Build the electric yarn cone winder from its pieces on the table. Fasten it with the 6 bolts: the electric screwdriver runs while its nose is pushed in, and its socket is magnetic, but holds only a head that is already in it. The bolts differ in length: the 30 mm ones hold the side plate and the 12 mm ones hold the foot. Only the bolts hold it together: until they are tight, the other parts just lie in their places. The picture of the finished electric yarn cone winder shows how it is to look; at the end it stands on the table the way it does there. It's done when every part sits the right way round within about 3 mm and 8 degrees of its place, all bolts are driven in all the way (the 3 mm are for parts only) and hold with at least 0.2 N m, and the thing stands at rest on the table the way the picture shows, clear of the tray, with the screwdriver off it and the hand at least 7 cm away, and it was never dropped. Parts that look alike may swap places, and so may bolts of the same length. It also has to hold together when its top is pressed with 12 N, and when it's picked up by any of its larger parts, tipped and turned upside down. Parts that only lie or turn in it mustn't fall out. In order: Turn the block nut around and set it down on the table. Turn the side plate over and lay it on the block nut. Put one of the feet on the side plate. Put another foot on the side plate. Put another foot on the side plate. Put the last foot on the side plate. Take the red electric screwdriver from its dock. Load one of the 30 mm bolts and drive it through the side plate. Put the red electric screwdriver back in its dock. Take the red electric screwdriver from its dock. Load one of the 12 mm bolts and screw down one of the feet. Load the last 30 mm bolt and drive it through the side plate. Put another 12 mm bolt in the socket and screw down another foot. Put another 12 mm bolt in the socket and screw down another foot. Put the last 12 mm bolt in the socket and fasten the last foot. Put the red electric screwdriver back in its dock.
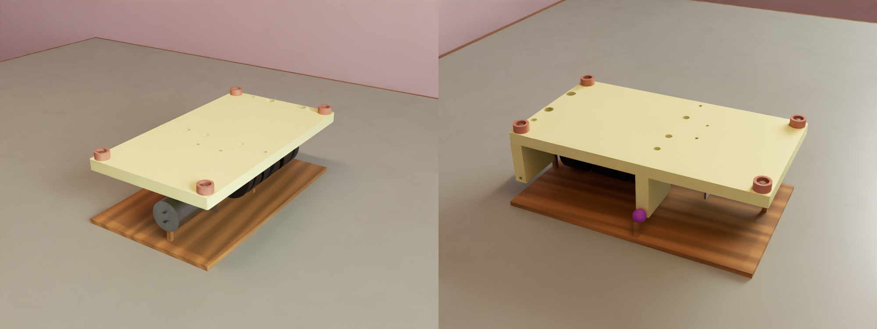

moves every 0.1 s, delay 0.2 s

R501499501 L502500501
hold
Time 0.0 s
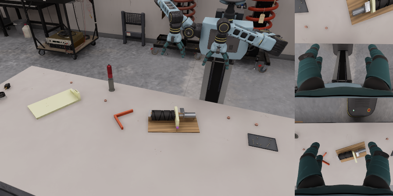C536 R540645567501600501594500465112t519434631i519566631m481566631r481434631e527584643 L598647533499600500406499535112t519566631i519434631m481434631r481566631e670617526

hold
L501499500
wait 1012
L502500502
L501502505503501501500
L500504511506502501500e501502499
L499507519511503502500e502502499
L498509528516504503500e504502499
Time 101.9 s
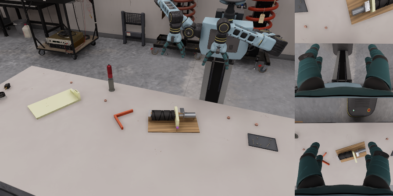C536 R540645567500600501594500465112t519434631i519566631m481566631r481434631e527584643 L597647534499600502406498535112t519566631i519434631m481434631r481566631e670617526

L498510537522505504500e505504498
L497509545528504505500e506506497
L497505552534503505500e507507497
L496500558540501505500e509508497
L495492561545498506500e510510496
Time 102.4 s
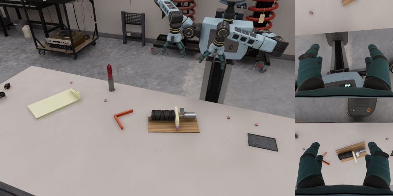C536 R540645567500600501594500465112t519434631i519566631m481566631r481434631e527584643 L595651549495595532409482538112t519566631i519434631m481434631r481566631e672619525

L492481561550493506500e512511496
L489470556555488504500e513512496
L484461546558482502500e514513496
L476454531561476499500e515514496
L469452512562470494500e516515496
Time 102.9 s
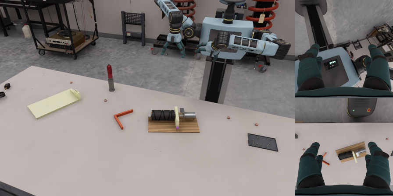C536 R540645567501600501594500465112t519434631i519566631m481566631r481434631e527585643 L591643574483554582409459509112t519566631i519434631m481434631r481566631e676622524

L461456491563464488500e516516497
L456468470562460481500e517517497
Re501501499 L451487450561457473500e517517498
L448511432558453466500e516514498
R502500501e501502499 L448540415552449458500e514510499
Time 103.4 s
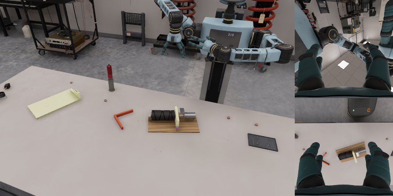C536 R540645567501600501594500465112t519434631i519566631m481566631r481434631e527584643 L575626571444487582418495443112t519566631i519434631m481434631r481566631e682627523

L455563402541445451500e512500500
Re501504499 L471576393528445446500
L493574392515449444500e509481501
Re501505499 L516565396506454444500
L537550406501461445500e506470504
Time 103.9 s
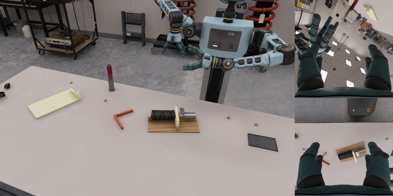C536 R540646567501600501594500465112t519434631i519566631m481566631r481434631e527584642 L557647531402509517492564423112t519566631i519434631m481434631r481566631e687626523

L554536420501467447500
L567523435503472449500
L575513452506476452500
L578503468510480455500
L579495481512484458500e503472509
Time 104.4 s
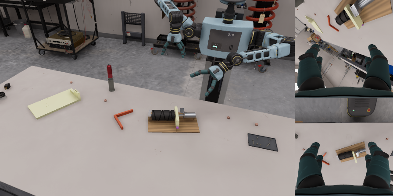C536 R541645567500600501594500465112t519434631i519566631m481566631r481434631e527584643 L578664499432571479565545439112t519566631i519434631m481434631r481566631e690615525

L576488492514487462500
L571483500514489466500e502475509
L564479506515491471500
L557477509514493476500e501480509
L548478511513494480500
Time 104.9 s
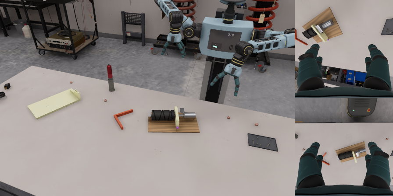C536 R541645567500600501594500465112t519434631i519566631m481566631r481434631e527584643 L608661495478596486590515459112t519566631i519434631m481434631r481566631e693605528

L538480511511496484500
L529483509508497488500
L519488507506498492500
L511493504503499495500
hold
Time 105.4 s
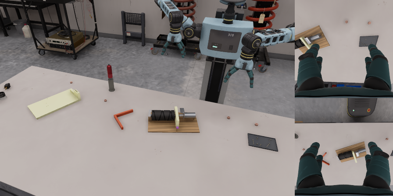C536 R541645567500600501594500465112t519434631i519566631m481566631r481434631e527585643 L623654499498600499594502465112t519566631i519434631m481434631r481566631e694601530

hold
hold
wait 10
R501500500499500499500
R501499498497500497500
R502498495494500493500e495506506
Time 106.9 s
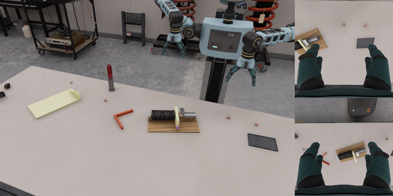C536 R541645567500600501594500465112t519434631i519566631m481566631r481434631e527585643 L624653499500600500594500465112t519566631i519434631m481434631r481566631e694600530

R502497491489500487500e492511511
R502494485483500482500e489517516
R501491479477500477500e485525520
R500486473471500473500e482534522
R499480467465500469500e479543522
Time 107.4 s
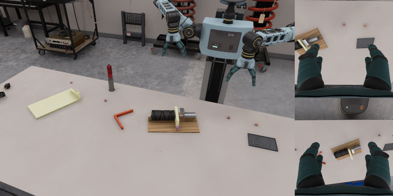C536 R541644563516598488592481467112t519434631i519566631m481566631r481434631e523590648 L624653499500600500594500465112t519566631i519434631m481434631r481566631e694600530

R496473460459502467500e478552520
R491466454454504465500e477560514
R486461449451507464500e477568506
R480460444450511464500
R478463439452515465500
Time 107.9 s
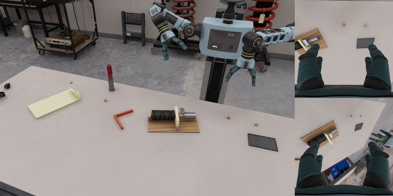C536 R540634548552564444572431489112t519434631i519566631m481566631r481434631e515610655 L624653499500600500594500465112t519566631i519434631m481434631r481566631e694600530

R479471432457519466500e483576465
R487483424464522468500e489571448
R505497414475522472500e495561431
R528513405487522478500e502550416
R541529402501524486500
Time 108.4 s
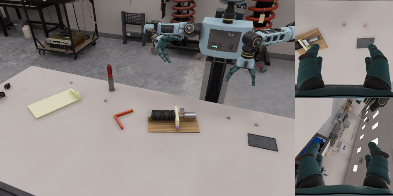C536 R532621521551493414535410528112t519434631i519566631m481566631r481434631e508639641 L624653499501600500594500465112t519566631i519434631m481434631r481566631e694600530

R538548413515526493500e517530418
R527568434529524499500e521527436
R524587460542516503500e522527453
R528591486549503501500e520523466
R529571510550492492500e513514479
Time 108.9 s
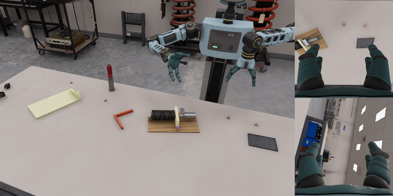C536 R541636486518495402527404510112t519434631i519566631m481566631r481434631e514652612 L624653499500600500594500465112t519566631i519434631m481434631r481566631e694600531

R522534529546489478500
R521512536547491469500e497479489
R525518530548493474500e499466478
R528534521549494486500e505460465
R523545515546495499500e511457460 Le498498500
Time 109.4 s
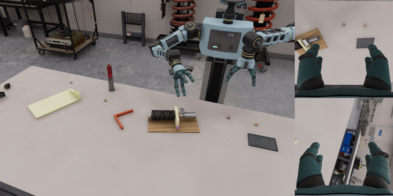C536 R550658491530551419510414450112t519434631i519566631m481566631r481434631e516651606 L624653499500600500594500465112t519566631i519434631m481434631r481566631e694600531

R510543515542497507500e514455461
R495534518538500512500e516454466
R482522520534503515500e517454471
R472510520530506516500e517455476 Le498500500
R466500519525508516500e517458480
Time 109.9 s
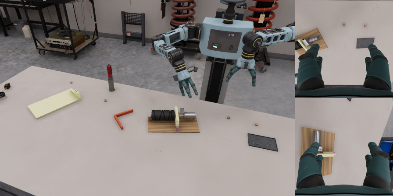C536 R556675498533587463512457411112t519434631i519566631m481566631r481434631e520634592 L624653499501600500594500465112t519566631i519434631m481434631r481566631e694599531

R463492518521509515500e517462485
R462484516517510514500e516465489 Le497503501
R465480515514510513500
R470479513511509511500e513475493
R475482511508508509500
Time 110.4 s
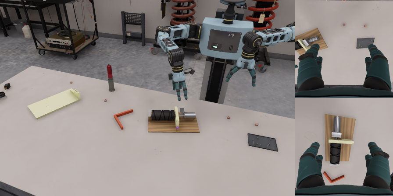C536 R542675506512599491507490401112t519434631i519566631m481566631r481434631e526619587 L624653499500600500594500465112t519566631i519434631m481434631r481566631e694600531

R482486508506506507500e509484495
R489491505
R494494503
hold
hold
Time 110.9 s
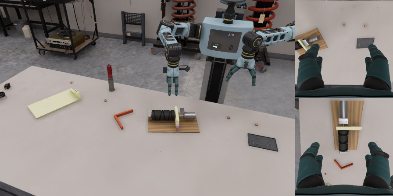C536 R533669509502600500499500400112t519434631i519566631m481566631r481434631e528613586 L624653499500600500594500465112t519566631i519434631m481434631r481566631e694599531

R501499501
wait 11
Rt500502500i500498500m500498500r500502500
R501508502t500503501i500495502m500495502r500505502
R501519502t500510503i500485504m500485504r500515504
R500535503t500517504i500474505m500474505r500526505
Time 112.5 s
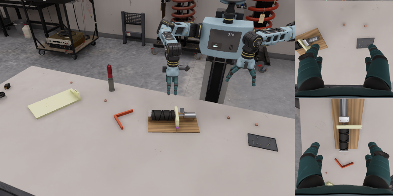C536 R533669509501600500499500400112t519435631i519565631m481565631r481435631e528613586 L624653499500600500594500465112t519566631i519434631m481434631r481566631e694599531

R500548503t500523504i500464503m500464503r500536503
R500556503500501500500t500517502i500472501m500472501r500528501e498522496
R501558504t500515499i500476497m500476497r500524497
R501556503t500486496i500522496m500522496r500478496
R501551502t500490495i500521495m500521495r500479495
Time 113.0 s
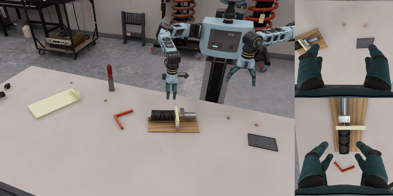C536 R533685509501600501498501400056t519459636i519531636m481531636r481470636e527620585 L624653499500600500594500465112t519566631i519434631m481434631r481566631e694599531

R500542501t500487496i500525496m500525496r500474496
R500532501t500496498i500512497m500512497r500488497
R500520501
R501511501
hold
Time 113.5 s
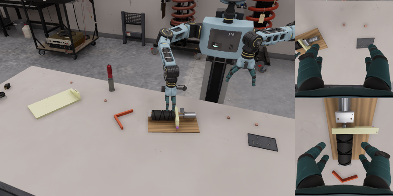C536 R533703510501600501498501400087t519448631i519551631m481551631r481449631e528628584 L624653499500600500594500465112t519566631i519434631m481434631r481566631e694598531

hold
hold
hold
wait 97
R501505501
R501512500
